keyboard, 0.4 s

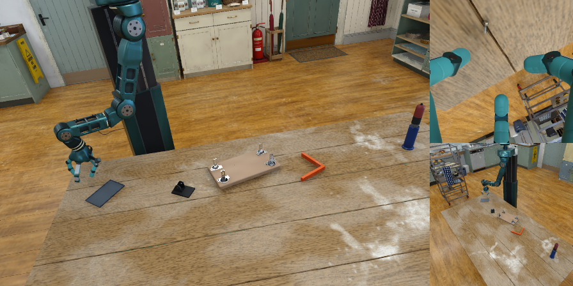R -709 810 1013, -32 93 -17, -72 -36 -60, 65, tips 0 -50 152, 32 19 144, -30 18 142. Base. Camera 870, -6 56 82, 99 11 0

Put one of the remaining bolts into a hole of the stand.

> d9 f3 w14 i9 q30 j2 x34 thumb 0 17 -16 index -13 -7 -2 middle 12 -7 0
